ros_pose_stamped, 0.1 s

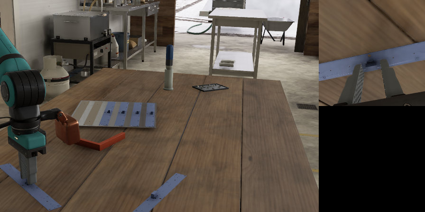R 522 -578 22, 0 1 -100, -63 78 1, 28. Base. Camera 793 -1556 502, 5 96 -29, 100 -4 3
pose: {position: {x: 0.5221, y: -0.5776, z: 0.0218}, orientation: {x: 0.335, y: -0.942, z: -0.005, w: 0.000}}
gripper: {position: 0.0278}
base: {forward: 0.0000, left: 0.0000, turn_left: 0.000}

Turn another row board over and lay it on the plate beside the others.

pose: {position: {x: 0.5229, y: -0.5780, z: 0.0167}, orientation: {x: 0.335, y: -0.942, z: -0.005, w: 0.000}}
